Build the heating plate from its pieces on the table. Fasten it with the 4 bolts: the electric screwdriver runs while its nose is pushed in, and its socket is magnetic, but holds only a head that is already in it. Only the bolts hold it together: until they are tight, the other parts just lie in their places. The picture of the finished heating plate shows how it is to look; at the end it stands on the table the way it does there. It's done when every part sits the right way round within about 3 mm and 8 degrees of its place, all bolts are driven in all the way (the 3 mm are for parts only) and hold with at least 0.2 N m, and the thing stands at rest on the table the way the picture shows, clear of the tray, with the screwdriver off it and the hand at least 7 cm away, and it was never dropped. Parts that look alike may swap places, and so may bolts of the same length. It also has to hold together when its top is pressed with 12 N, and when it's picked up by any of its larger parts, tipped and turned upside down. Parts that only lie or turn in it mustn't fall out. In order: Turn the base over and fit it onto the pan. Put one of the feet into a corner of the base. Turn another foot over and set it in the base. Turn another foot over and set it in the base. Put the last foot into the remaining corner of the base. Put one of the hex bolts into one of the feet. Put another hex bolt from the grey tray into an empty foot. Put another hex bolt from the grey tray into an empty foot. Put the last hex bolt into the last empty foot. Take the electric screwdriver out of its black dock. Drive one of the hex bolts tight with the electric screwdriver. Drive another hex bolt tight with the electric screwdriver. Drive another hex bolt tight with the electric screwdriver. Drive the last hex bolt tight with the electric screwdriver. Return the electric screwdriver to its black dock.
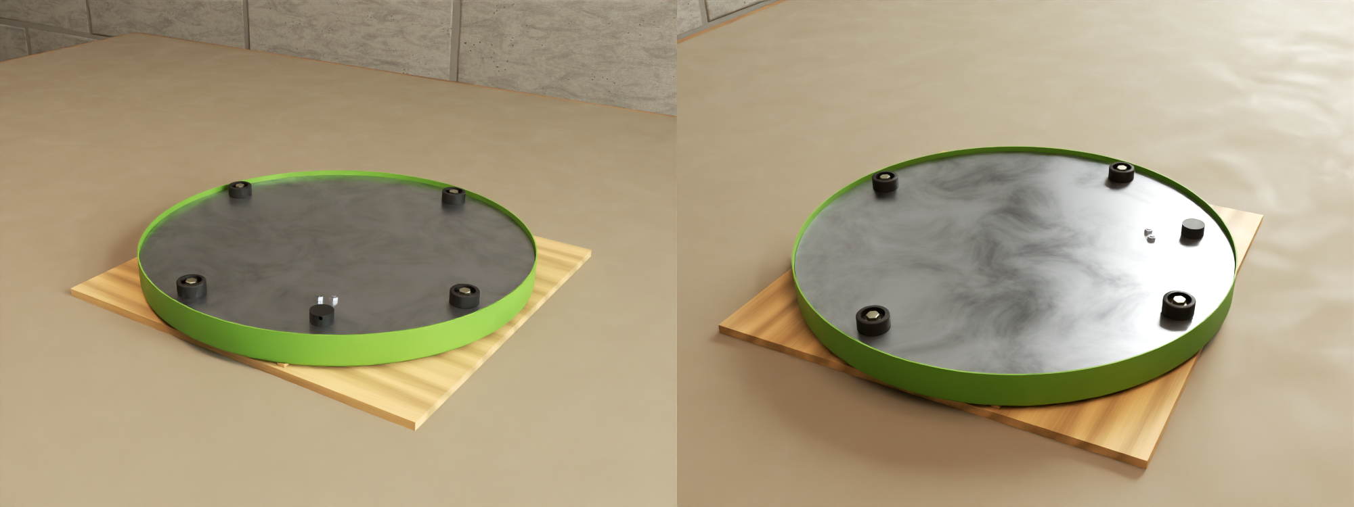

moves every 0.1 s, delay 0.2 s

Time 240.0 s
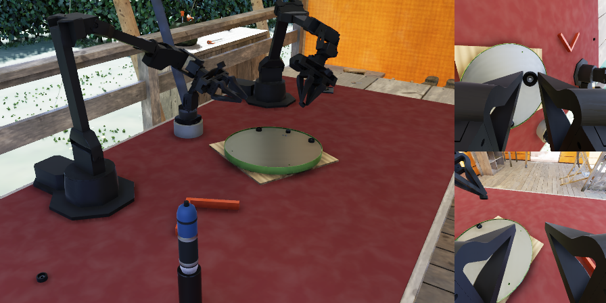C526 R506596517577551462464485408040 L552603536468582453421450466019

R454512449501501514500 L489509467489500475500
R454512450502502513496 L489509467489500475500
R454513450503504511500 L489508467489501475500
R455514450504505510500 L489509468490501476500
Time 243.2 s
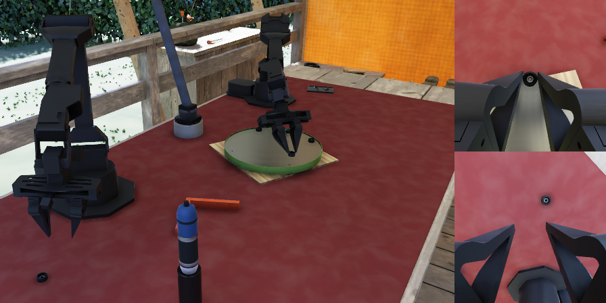C526 R417628414500600497400500497042 L544630517518577439404499471019

R489523491500503498503
R494519495
R496514498
R497509499499500500497
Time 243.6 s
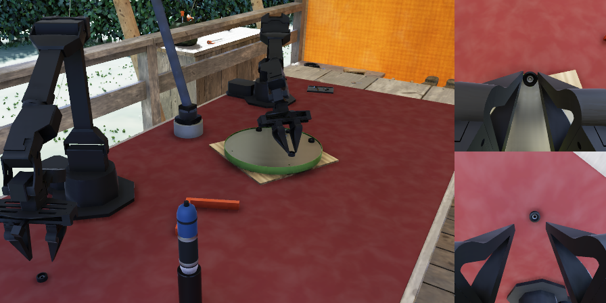C526 R411636409504600499400504503045 L544630517518577439404499471019

hold
hold
hold
hold
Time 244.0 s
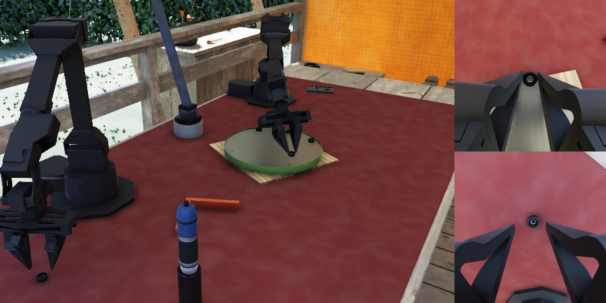C526 R411639409504600499400504503042 L544630517518577439404499471019

hold
R499499499499500500503
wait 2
R499499498499500500497
hold
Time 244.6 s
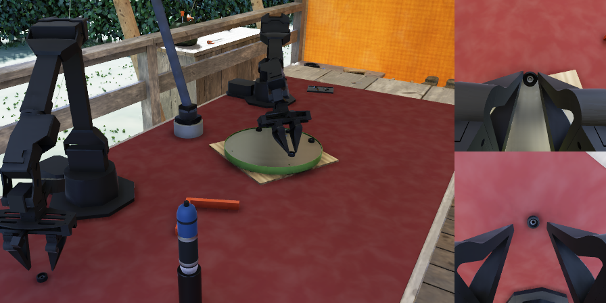C526 R411639409504600499400504503045 L544630517518577439404499471019

hold
hold
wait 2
R499498499499500500503
hold
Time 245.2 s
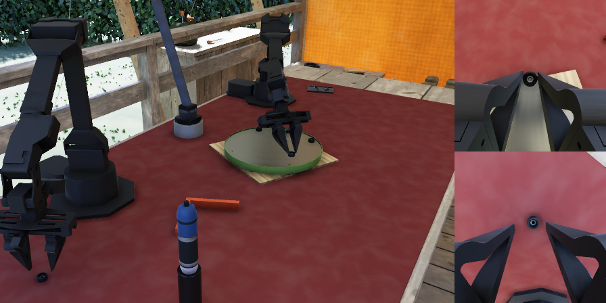C526 R411640409504600499400504503042 L544630517518577439404499471019

R499498499499500500497
hold
hold
hold
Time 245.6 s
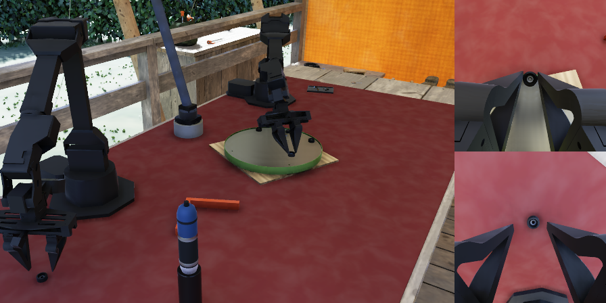C526 R411640409504600499400504503042 L544630517518577439404499471019

hold
hold
R499497498
R499497498499500500503
hold
R499497498499500500497
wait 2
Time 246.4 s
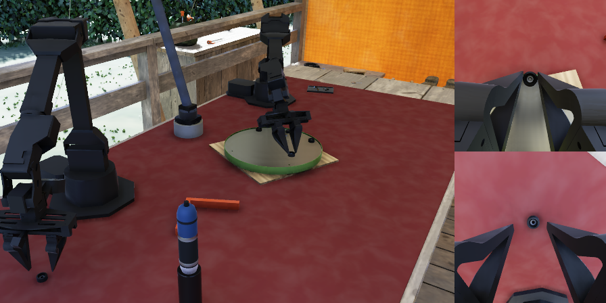C526 R411640409504600499400504503045 L544630517518577439404499471019

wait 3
R499497498499500500503
hold
R499497498499500500497
hold
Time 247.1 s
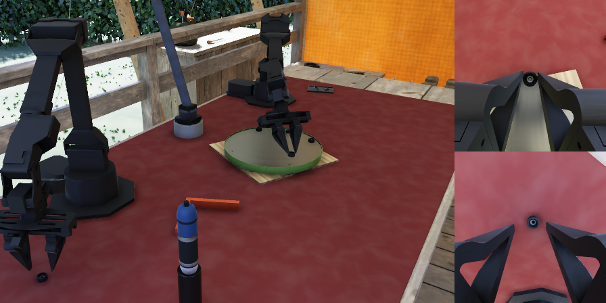C526 R411640409504600499400504503045 L544630517517577439404499471019

R499497498499500500496
hold
hold
hold
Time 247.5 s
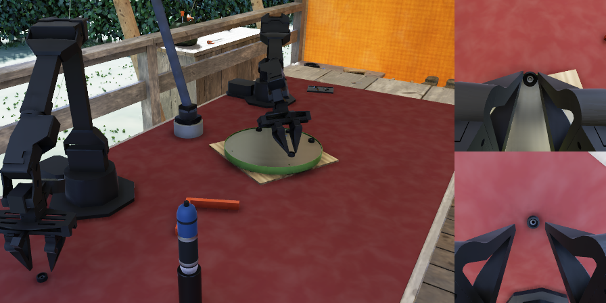C526 R411640409504600499400504503040 L544630517517577439404499471019

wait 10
R499498498 L497490497
R499499498 L497492498
R498502498 L497495498
R497505498 L496499499
R496508499 L495502499
R496509500 L495504499
R496509500 L494505499
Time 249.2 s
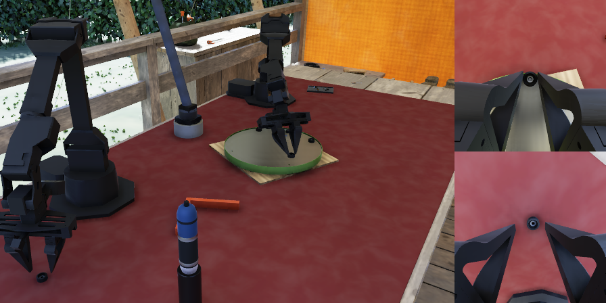C526 R411641409504600499400504503040 L544632517518577439404499471019

R497507499 L495503499
R497505499 L495502498
L495500498
R498501499 L495499498
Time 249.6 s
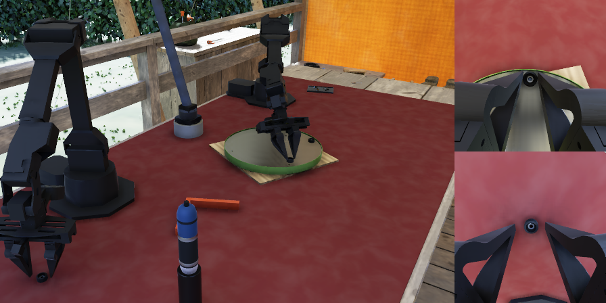C526 R410644409504600499400504503040 L544635517518577439404499471019

L495497498
L496495498
hold
hold
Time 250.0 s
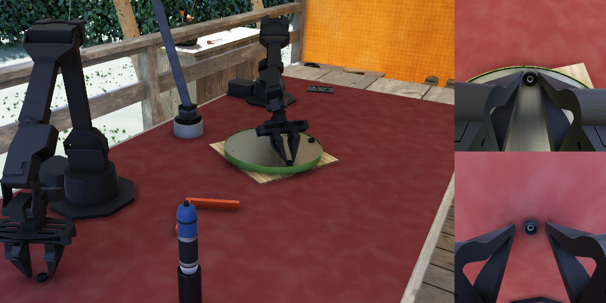C526 R410645409504600499400504503040 L544637518518577439404499471019

hold
R498499499499501500497
hold
R498499499499501500497
hold
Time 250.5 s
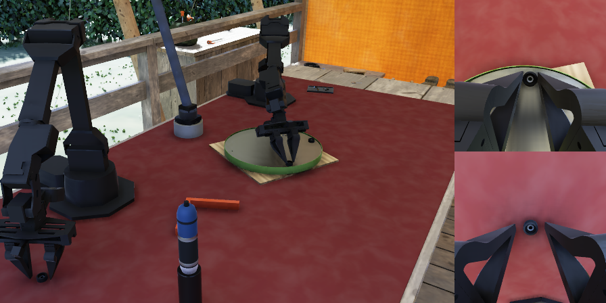C526 R410645410504600499400504503037 L544638518518577439404499471019

R499498498499501500497
hold
R499498498499501500497
hold
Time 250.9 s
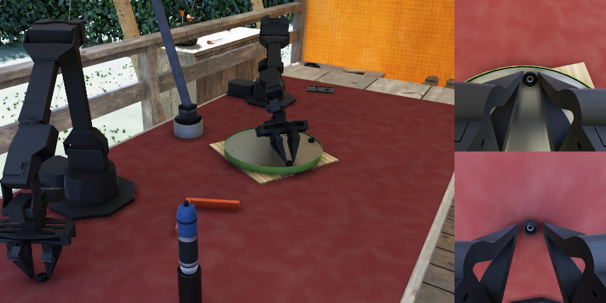C526 R410645410504600499400504503031 L544638518518577439404499471019

R499498498499501500497
hold
R499498498499500500497
hold
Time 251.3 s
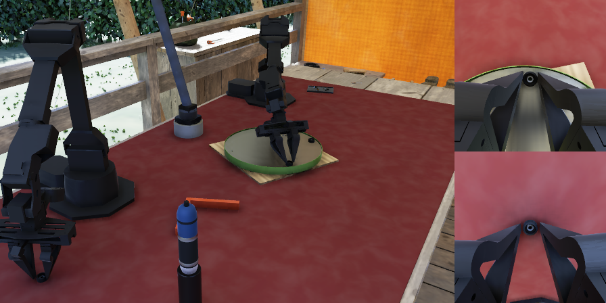C526 R410645410504600499400504503025 L544638518518577439404499471019

R499498498499500500497
hold
R499498498499500500497
hold
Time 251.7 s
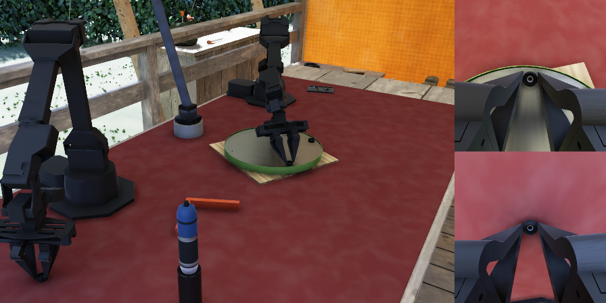C526 R410645410504600499400504503019 L544638518518577438404499471019

R499498498499500500497
R499498498499500500497
R499498498499500500497
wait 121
L497492498498500501511
hold
hold
hold
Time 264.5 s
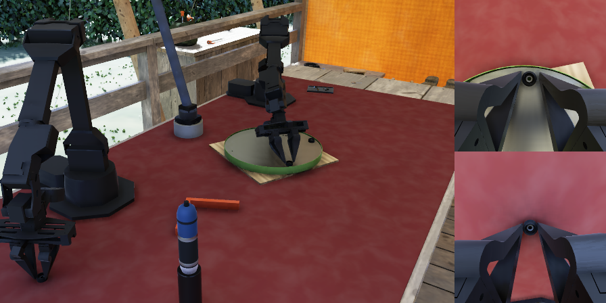C526 R410645410504600499400504503019 L543638518517577438404499471030

R499497498 L498488497497500500500
R499491495498500500500 L498475495496500500500
R499483492496500500500 L498463494494501500500
R501475493 L499457497495500500500
R503468494495498500500 L502452502495500501500
R509467503497495500500 L507451512496497502500
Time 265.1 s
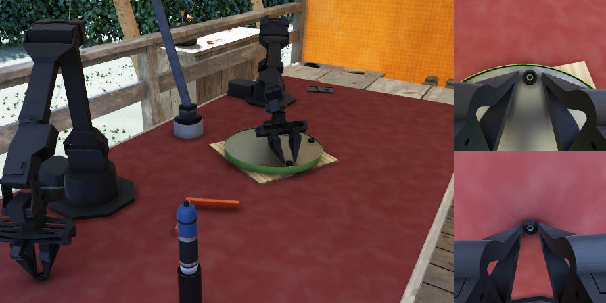C526 R410643410504600499400504503019 L543637518518577439404499471030

R516470513498492500500 L513456525497495503500
R525474526498487500500 L520465541499492504500
R531480538498482500500 L524472552499490505503
R537486547498479500500 L526477560500490505500
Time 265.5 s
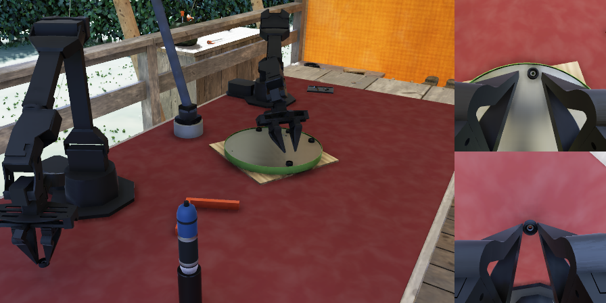C526 R413636413504600499400504497019 L545630525518579441405497468030

R541489552498477499500 L525481564501490505496
R542491555499477499500 L524484566501490505500
R542492556499477499500 L523486567501490505500
R542492556500477500500 L522487567501490505500
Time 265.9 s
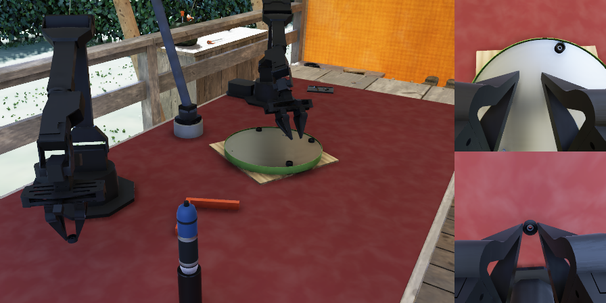C526 R425632429505600499404504474019 L553629545520582447410494457029

R541492557500477500500 L522488567502490505500
R541492558500476500500 L522489568502490505500
R540492558500475500500 L523490568503490505503
R539492558500475500500 L523491569503490505500
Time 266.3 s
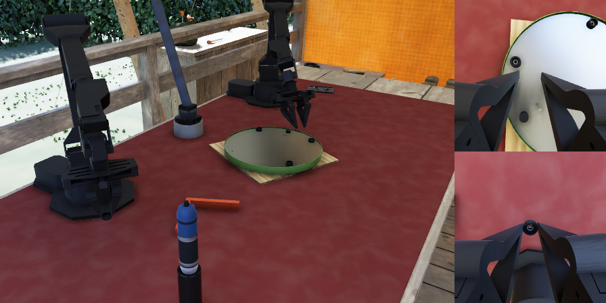C526 R438630447504600501413505451019 L559629567521586454415492448029

R539491558500475500500 L523492569503490505497
R541490558500476499500 L523493569503489505500
R542489557500476499500 L523494569503489505500
R545487556499476498500 L523495569503489505500
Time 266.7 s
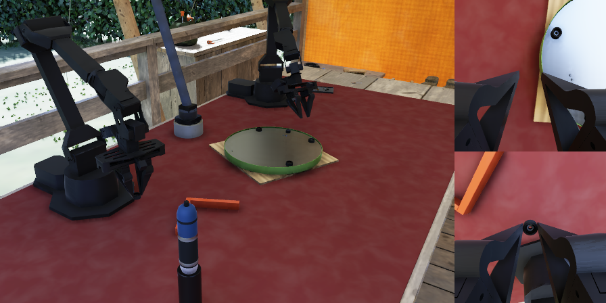C526 R450629465503600503428504430019 L566629589520590461421491439029

R545487557500476498500 L523495569503490506500
R545488557500476498500 L522496569504489506500
R545489557500476498500 L522497569504489506503
R545489556500477498500 L521497569504489505500
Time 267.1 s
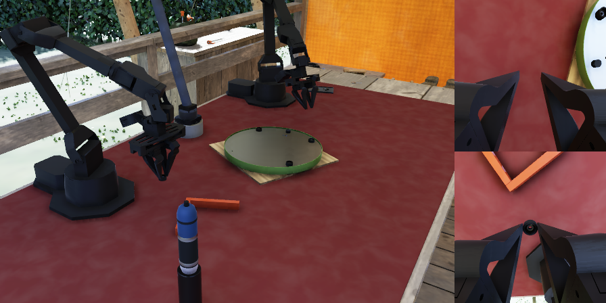C526 R463626483502600504449504414019 L573628611519593468429491431029

R545488556500476498500 L521497569504489505497
R545488557500476498500 L521497569504488505500
R545487557501476498500 L521497569504488506497
R545487558501475498500 L520497569504488506500
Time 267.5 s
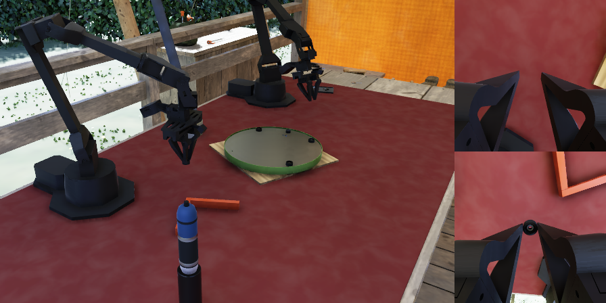C526 R475624500500600504473504404019 L580628632517596476437491423028

R544487558501476498500 L521496569503488505500
R544487558501476498500 L522495568503488505500
R544487558501476497500 L524494568503488504500
R543488557501477497500 L524494569504488504500
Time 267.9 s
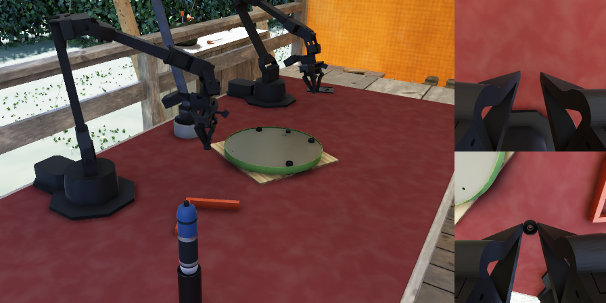C526 R488622517499600504499504400019 L587628654513598483446492416026

R540490554501478497500 L526493570504489504500
R534496547501481498500 L526494571505489504500
R527503539501485498500 L526495572505489504500
R517512527 L525496572506489503500
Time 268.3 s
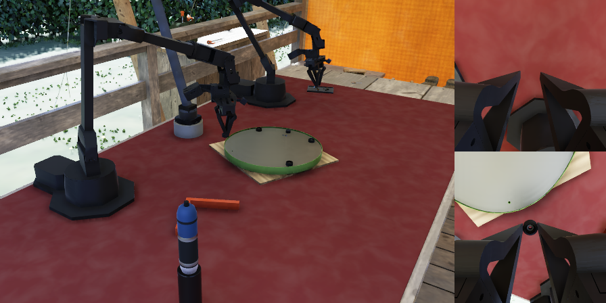C526 R500621533499600504523505403019 L593628676508599489457493410026

R509517518501495499500 L525496572506489503500
R504517511 L524496572506490503500
R502514508 L523497569506490503500
R500509505 L520502563505492503500
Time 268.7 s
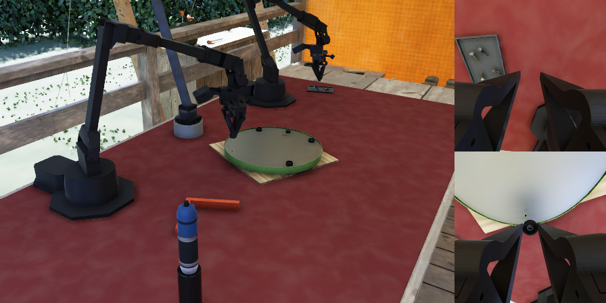C526 R503627540498600504530505405019 L600628698504600495468497405026

R499505504 L517508553504493502500
L510517538503496501500
R500499503 L504522524502497501500
L502522514
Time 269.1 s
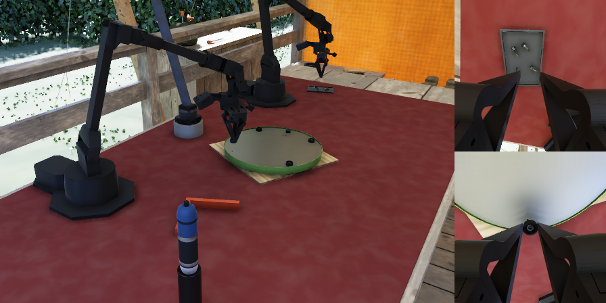C526 R503630540498600504530505405019 L604631715500600499476499403026

L500518508
L499514505
L499508504
L499504503
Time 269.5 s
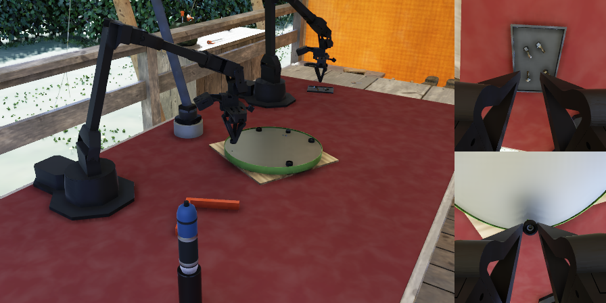C526 R503630540499600504530505405019 L604638718499600500477499403026

hold
hold
hold
hold
hold
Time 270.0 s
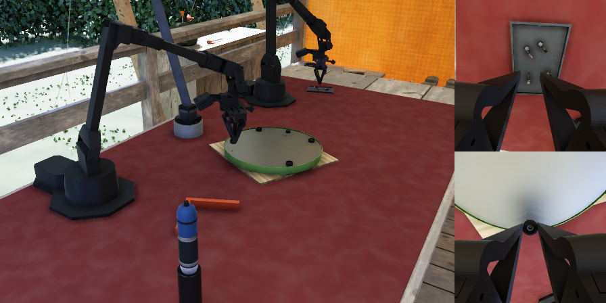C526 R503630540498600504530505405019 L604639718499600500477499403026

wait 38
R500497503
R500499504
R500502504
R500505504
R500507504
R500509504
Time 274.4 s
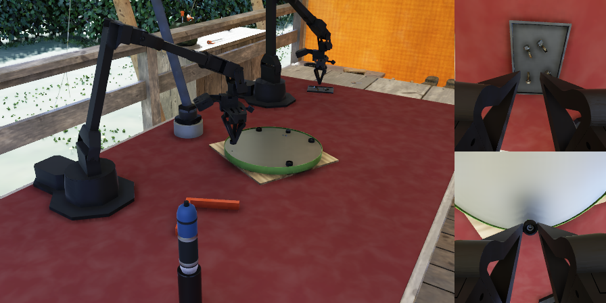C526 R503631540498600504530505405019 L604639718499600500477499403026

R499508505
R499508505
R499506504
R500505504
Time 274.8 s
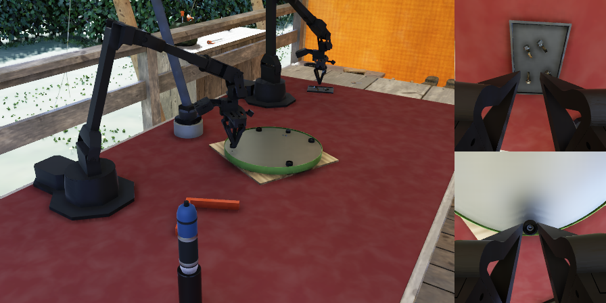C526 R503635541498600504530505405019 L604639718499600500477499403026

R500503503
R500501503
hold
hold
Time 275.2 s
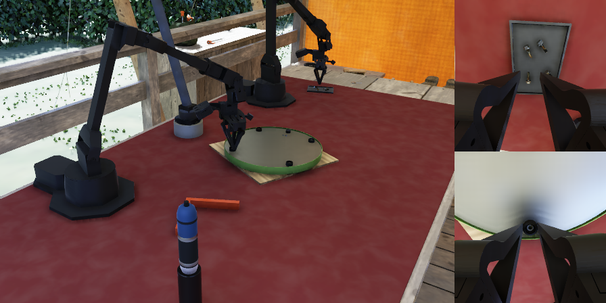C526 R503637541498600504531505405019 L604639718499600500477499403026

hold
hold
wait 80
L502499502501500499494
L502500503
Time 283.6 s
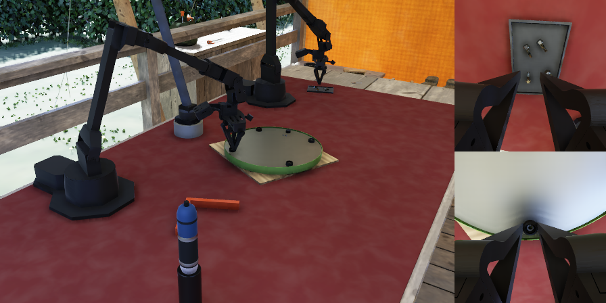C526 R503638541499600504531505405019 L603639718499600500477499403026

L501503503
L500507503
L499510503
L499511503
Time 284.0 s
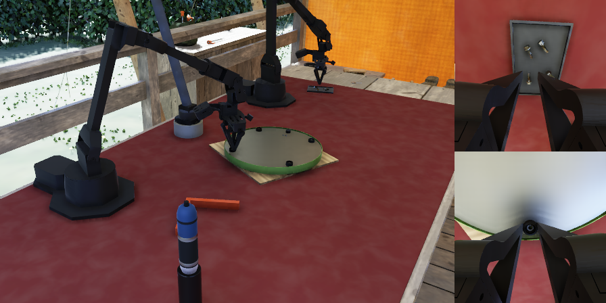C526 R503638541499600504531505405019 L604640718499600500477500403020

L499510504
L499509504
L499507504
L499505503
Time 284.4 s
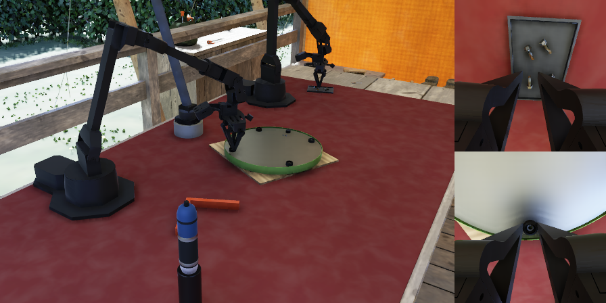C526 R503638541499600504531505405019 L604644719499600500477500403020

hold
hold
hold
L499499502500501499480
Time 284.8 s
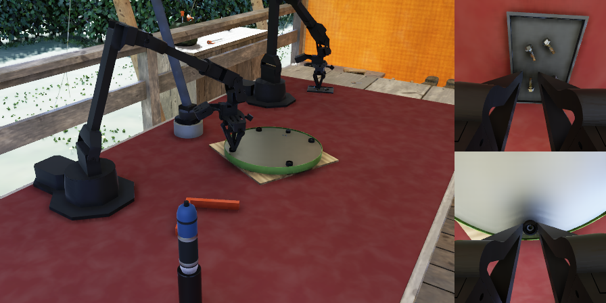C526 R503638541499600504531505405019 L603645719499600500477500403020

hold
hold
hold
L500499501
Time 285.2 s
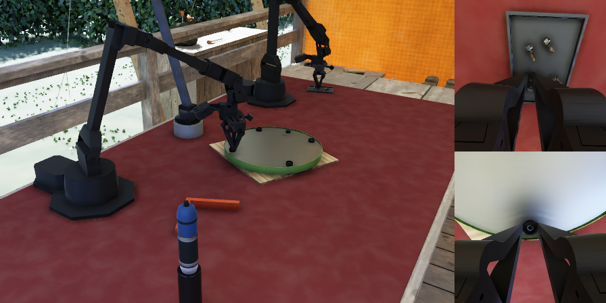C526 R503638541499600504531505405019 L603645719499600500476500403003

hold
hold
hold
hold
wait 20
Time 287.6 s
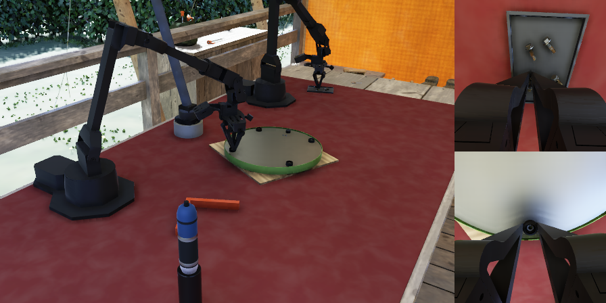C526 R503638541499600504531505405019 L603645719499600500477500403003

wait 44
R500498503500500499511
hold
hold
hold
R501495503501500499500 L500498501
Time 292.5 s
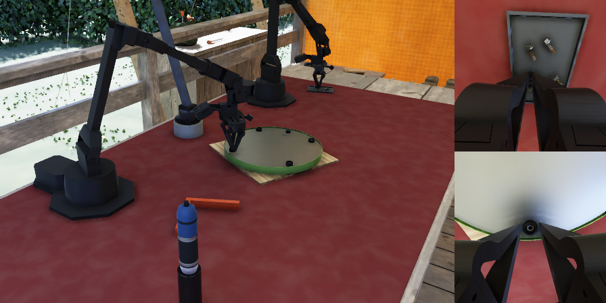C526 R503638541498600504531504405030 L603645719499600500477500403003

R503487504502500497500 L502493503501499499500
R505478505503500496500 L504486504502499498500
R506470506503500495500 L505478503
R507462508502499494500 L506470502502500497500
R510458513501497490500 L505466494500500498500
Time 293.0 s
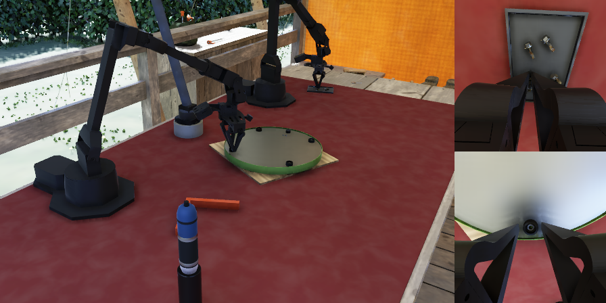C526 R502637541498600504531504405030 L603644719498600500477499403003

R511458519500494487503 L501467483497499499500
R514461527499491482500 L494471467493498502500
R517464533498489479497 L486476454490497504500
R520470537497488477500 L480480445488497507500
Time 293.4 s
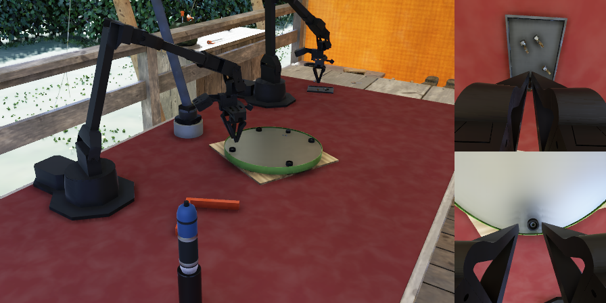C526 R504629544506600502535500406033 L601636715497600496478496402003

R521475538496487476500 L475484439486497508500
R522477539496487476500 L474485437485496508500
R522479538495487476500 L474485436485496508500
R522478538496487475500 L474485435484496509500
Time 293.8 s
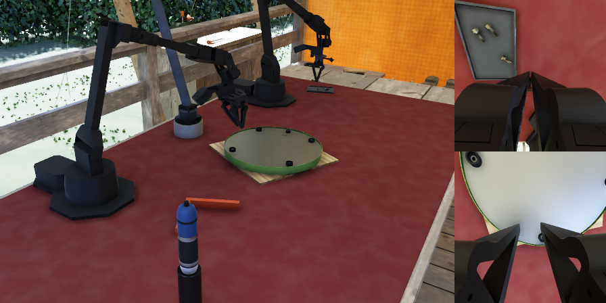C526 R509624555528596498545485412028 L594631697488598482483480403003

R522476538496487475500 L474486434484497509500
R522475539496486475503 L473487434484497509500
R522475539496486475497 L473487434484497509500
R522475539496486475500 L473486435484497509500
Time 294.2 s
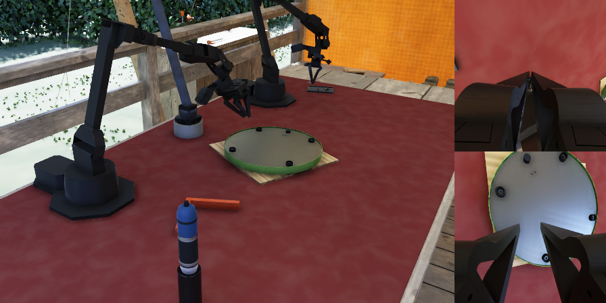C526 R515620565550587498551468420029 L586628677480591465491463408003

R522475539496486475497 L473486435484497509500
R522474539496487475500 L473486435484496508500
R522473539496487475497 L473486434484496508500
R521472539496486475496 L473486434483496509500
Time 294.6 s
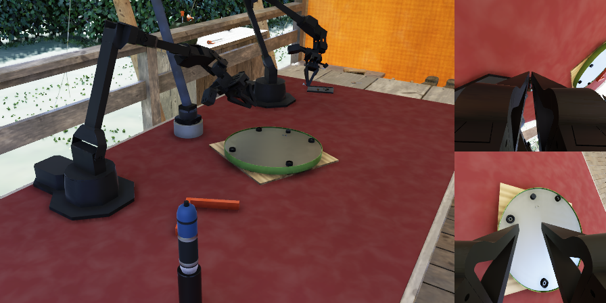C526 R521616575569572501552451430028 L578624657472582450499447415003

R521472539495486475500 L473486434483496509500
R521472539495486475500 L473487434483496510500
R521472538496486475500 L473487434484496510500
R520472538496486475500 L472486434484496510500
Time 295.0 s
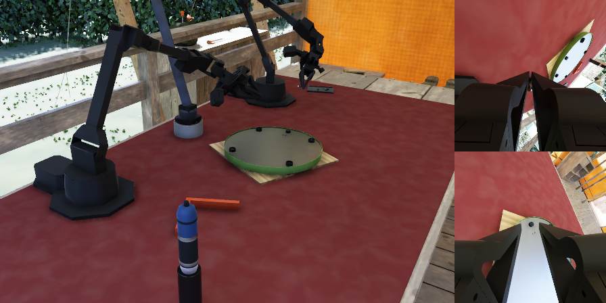C526 R528612586584553507547434441024 L569620637467569436509434425003

R521471537496487476500 L472487435484496510500
R524474531496488477500 L472487435483496510500
R527477523497490480500 L474487435483495510500
R529483512498493484500 L476485438484495509500
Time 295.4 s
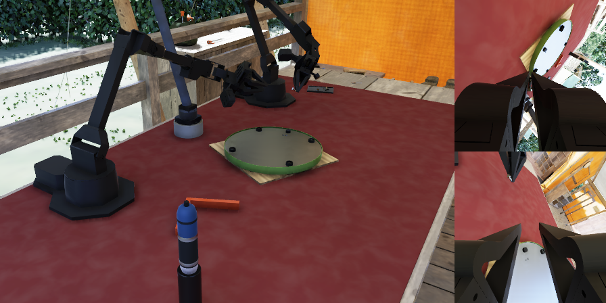C526 R534608596593533516537421451024 L560617617462553424518424438003

R531488502500496489500 L480485443486496508500
R528491495501499492500 L485486454488496506500
R523492494 L492487465491497504500
R516491496 L497490477
